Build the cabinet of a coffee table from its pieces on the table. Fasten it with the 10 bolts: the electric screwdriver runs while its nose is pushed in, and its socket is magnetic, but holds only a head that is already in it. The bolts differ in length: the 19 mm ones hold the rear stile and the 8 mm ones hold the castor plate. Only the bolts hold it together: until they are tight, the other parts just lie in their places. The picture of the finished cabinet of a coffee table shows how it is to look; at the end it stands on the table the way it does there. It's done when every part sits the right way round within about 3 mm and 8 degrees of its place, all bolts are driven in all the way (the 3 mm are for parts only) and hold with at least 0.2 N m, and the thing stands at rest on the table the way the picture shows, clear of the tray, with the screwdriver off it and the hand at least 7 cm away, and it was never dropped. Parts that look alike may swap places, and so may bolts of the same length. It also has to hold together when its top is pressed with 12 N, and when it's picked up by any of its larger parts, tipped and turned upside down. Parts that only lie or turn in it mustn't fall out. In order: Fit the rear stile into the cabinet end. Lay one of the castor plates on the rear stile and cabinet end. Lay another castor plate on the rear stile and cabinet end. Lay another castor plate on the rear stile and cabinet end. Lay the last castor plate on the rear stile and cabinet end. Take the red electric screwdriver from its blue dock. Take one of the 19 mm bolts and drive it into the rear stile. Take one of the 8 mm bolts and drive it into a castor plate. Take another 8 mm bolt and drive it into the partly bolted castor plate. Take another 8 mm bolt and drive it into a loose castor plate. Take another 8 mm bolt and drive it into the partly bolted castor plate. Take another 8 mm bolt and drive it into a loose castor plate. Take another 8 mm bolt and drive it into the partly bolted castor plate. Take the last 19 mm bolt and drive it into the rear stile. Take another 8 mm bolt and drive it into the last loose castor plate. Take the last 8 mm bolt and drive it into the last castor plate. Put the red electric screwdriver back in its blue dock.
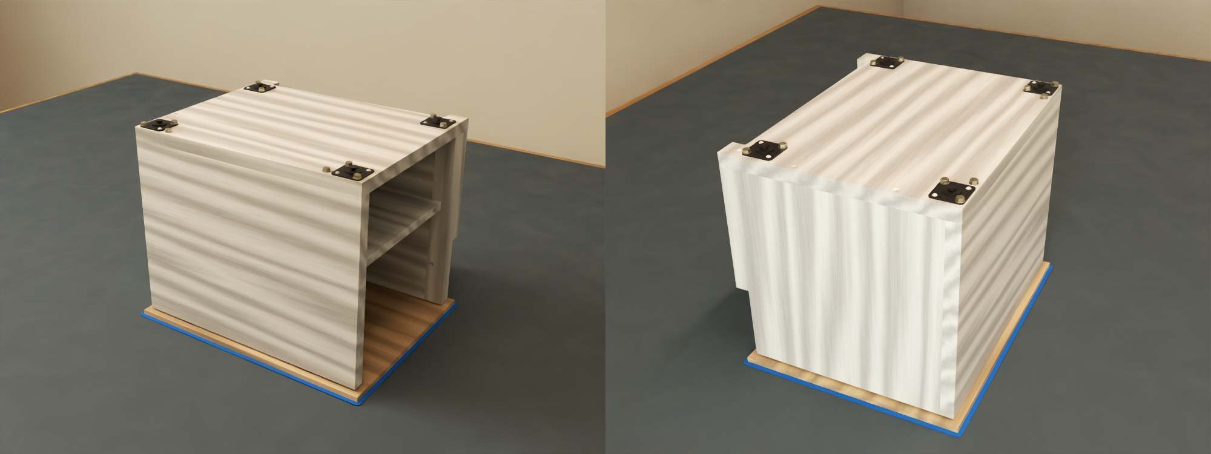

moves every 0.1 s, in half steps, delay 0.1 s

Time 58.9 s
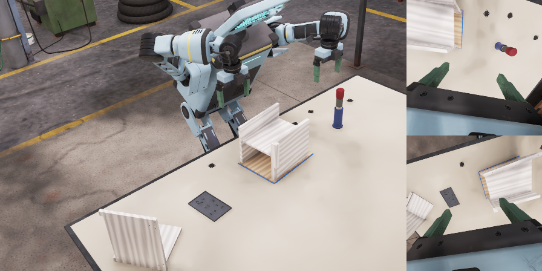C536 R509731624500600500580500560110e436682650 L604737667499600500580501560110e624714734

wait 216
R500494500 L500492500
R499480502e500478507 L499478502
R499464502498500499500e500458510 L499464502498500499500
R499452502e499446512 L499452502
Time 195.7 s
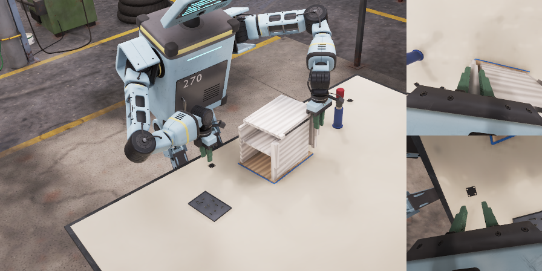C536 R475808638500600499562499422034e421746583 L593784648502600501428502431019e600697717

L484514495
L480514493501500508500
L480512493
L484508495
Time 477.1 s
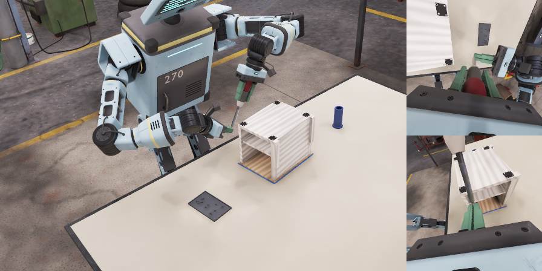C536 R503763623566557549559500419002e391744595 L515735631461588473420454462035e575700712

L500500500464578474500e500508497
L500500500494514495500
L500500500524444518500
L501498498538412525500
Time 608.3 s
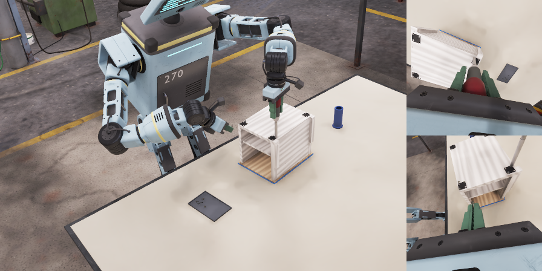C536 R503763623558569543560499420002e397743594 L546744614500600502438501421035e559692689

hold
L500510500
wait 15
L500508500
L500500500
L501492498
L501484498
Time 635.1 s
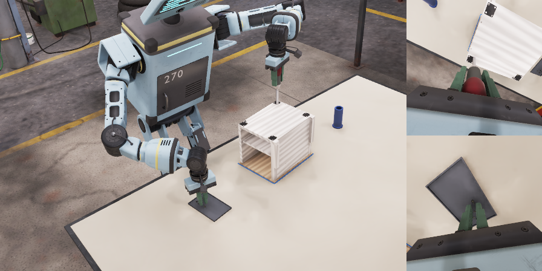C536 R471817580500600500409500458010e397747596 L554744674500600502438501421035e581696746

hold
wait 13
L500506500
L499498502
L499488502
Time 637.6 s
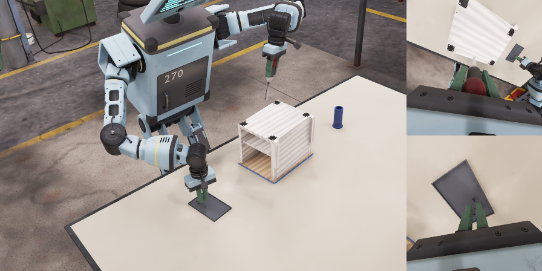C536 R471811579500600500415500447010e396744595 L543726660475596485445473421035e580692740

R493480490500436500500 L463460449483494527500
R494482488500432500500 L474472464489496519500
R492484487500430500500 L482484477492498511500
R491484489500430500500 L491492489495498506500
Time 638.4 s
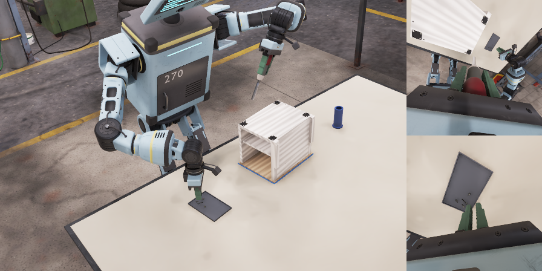C536 R468803574500600499504499400010e394736591 L537719651461588474454457423035e580693736

R492484487500432500500
R494486488500436500500
R495488489500446500500
R497490493500460500500
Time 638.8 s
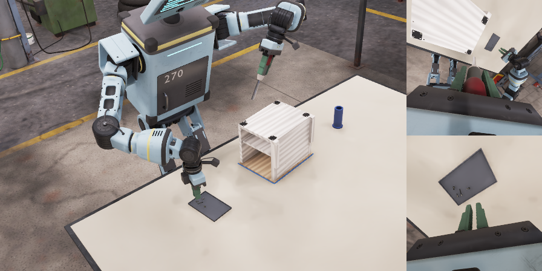C536 R467800572500600499546499411010e393733591 L537719651461588474454457423035e580693736

R498492496500476500500
R497496498500488500500
R498500499
hold
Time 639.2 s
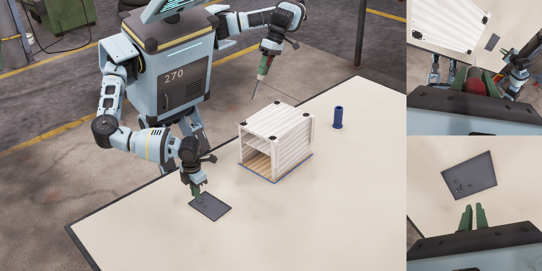C536 R466799571501600499560499420010e392732590 L537719651461588474454457423035e580693736

hold
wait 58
R502502501500508500500
R502504504500518500500
R503508507500532500500
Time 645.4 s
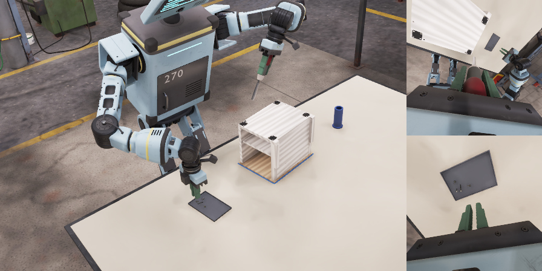C536 R467799571501600499556499417010e393733590 L537719651461588474454457423035e580693736

R503510510500546500500
R503514512500558500500
R505518514500566500500e504510501
R507518515500570500500 Le499494502
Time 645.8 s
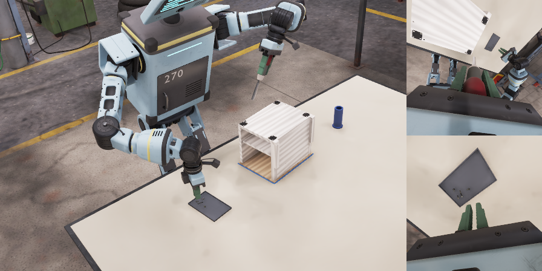C536 R467802573500600499522499402010e393735591 L537719651461588474454457423035e580693736

R507514515500570500500
R505514516500570500500
R504522518502570501500
R508516513500572500500
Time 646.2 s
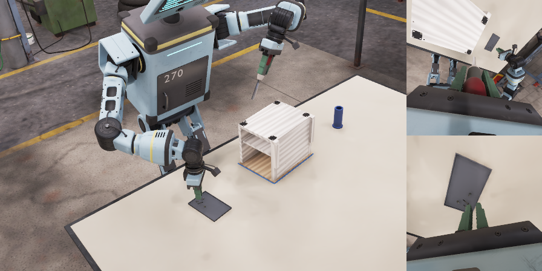C536 R468805577500600500475500403010e394737592 L537719651461588474454457423035e580693736

R505516514500572500500
R505516514500566500500
R505516514500560500500
R503524510500546500500
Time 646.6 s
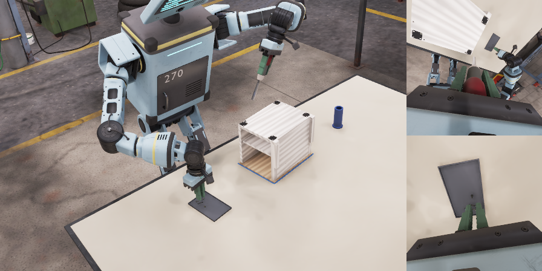C536 R470809580500600500429500430010e395741594 L537719651461588474454457423035e580693736

R501532506500528500500
R502532501500514500500
R502526501
R502514501
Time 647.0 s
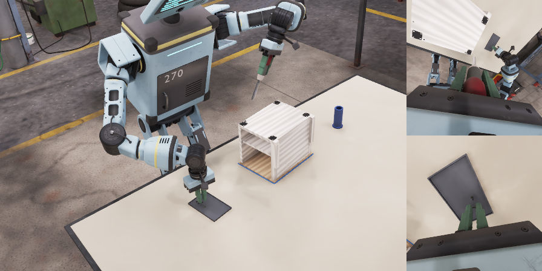C536 R470815581500600501414500449010e396745596 L537719651461588474454457423035e580693736

hold
hold
hold
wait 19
R501504498500496500500
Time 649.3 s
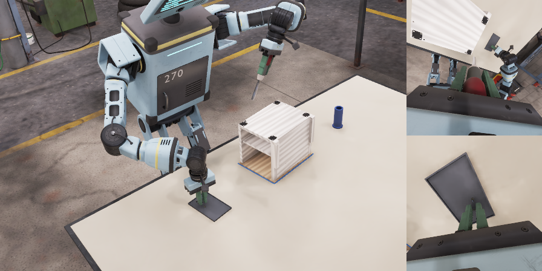C536 R471817581500600500414500449010e397746596 L537719651461588474454457423035e580693736

R501508496500494500500
R501510496498494499500
R502510497498496499500
R501508498
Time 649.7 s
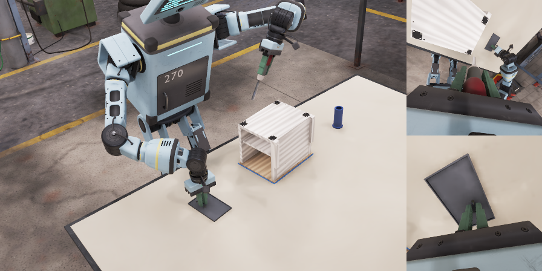C536 R471819580500600500416500446010e397746596 L537719651461588474454457423035e580693736

R500506500
R500504500
R500504500
hold
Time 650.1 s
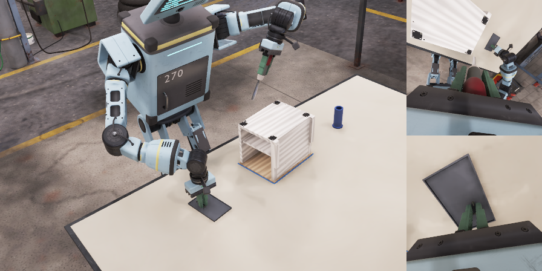C536 R471820580500600500416500446010e398747597 L537719651461588474454457423035e580693736

hold
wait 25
R500502500500498500503
R500502500500498500503
R498502499500500500495
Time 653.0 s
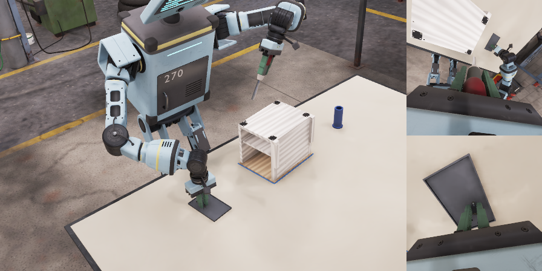C536 R471820580500600500416500445013e398747597 L537719651461588474454457423035e580693736

hold
R500502500500500500494
hold
hold
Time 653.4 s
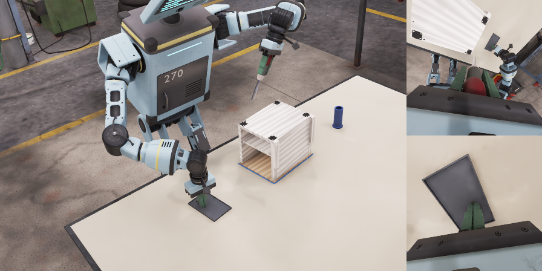C536 R471820580500600500416500445001e398747596 L537719651461588474454457423035e580693736

hold
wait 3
R500492500
R502480501
R509462509504490495500 L500498500
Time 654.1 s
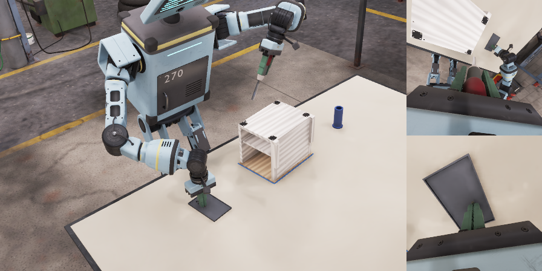C536 R471819580500600500416500445002e397747596 L537719651461588474454457423035e580693736

R515450521507476490500
R525442533510460483500
R536440549510446475500
R542438555510440470500
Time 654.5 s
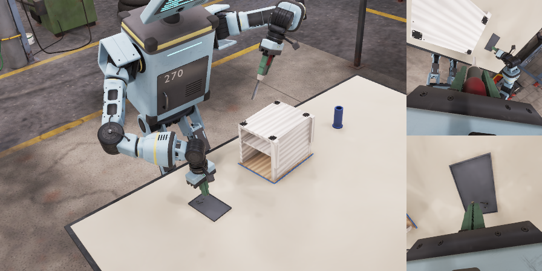C536 R476806588512599508437513424002e394742594 L537719651461588474454457423035e580693736

R544436554509438467500
R544436554506440465500
R543438553503442462500
R542438555498442462500 L494502495
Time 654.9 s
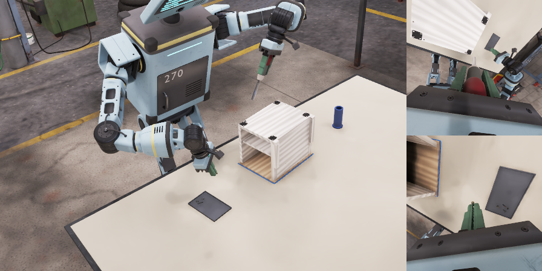C536 R485793598528594520477527406002e393741594 L537719651461588474454457423035e580693736

R542438558496442458500 L484508488
R542436558494446456500 L471516479
R543434556491448454500 L458524469
R542436555488450455500 L445530460
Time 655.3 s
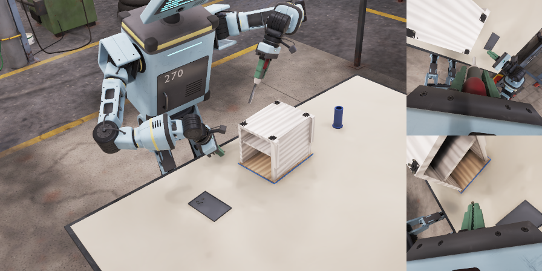C536 R495777613548581534532520407002e392741594 L531723646461589474454457422035e579693730

R538444553487456456500 L437534454
R531450542490466466500 L440532457
R525456530493478475500 L447526461e485498449
R519464519496490485500e513494492 L463518473
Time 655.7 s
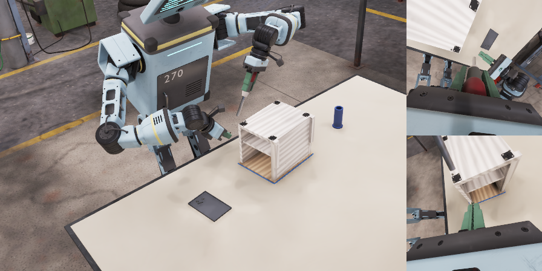C536 R502767621557571542557503418002e394742594 L519730637462589474454457422035e577694720

R512476511 L479512485
R505484504 L490502493
R502496501
hold
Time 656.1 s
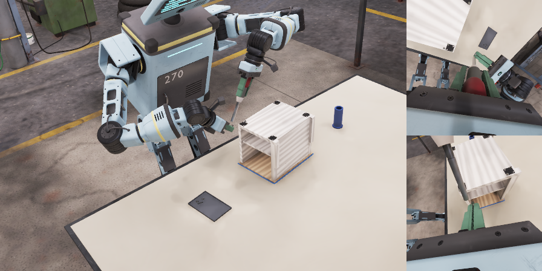C536 R504762623559568543559499419002e397741593 L515732634462589474454457422035e575694714

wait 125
L501500498
L502506494
L503510490
L504510488
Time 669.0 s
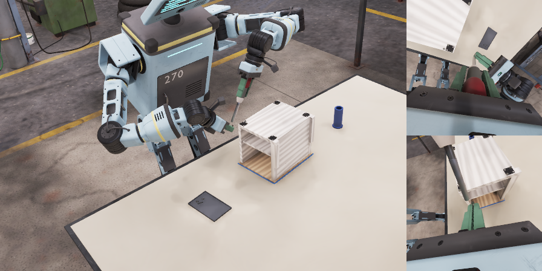C536 R504762623559569543559499419002e397741593 L515733633462589474454457422035e575694714

L503508490
L499506494
hold
L500500497
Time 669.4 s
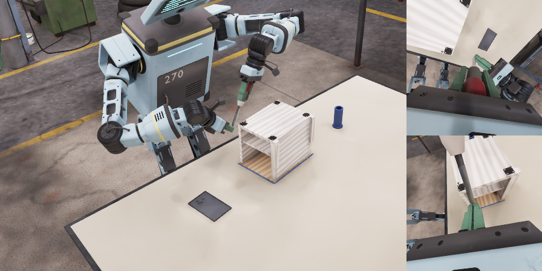C536 R504762623559569543559499419002e397741593 L516735631462589474454457422035e575696713

R500498500
R500498500500498500500 L501500498
L502500501
R500498503500500500500 L502500504
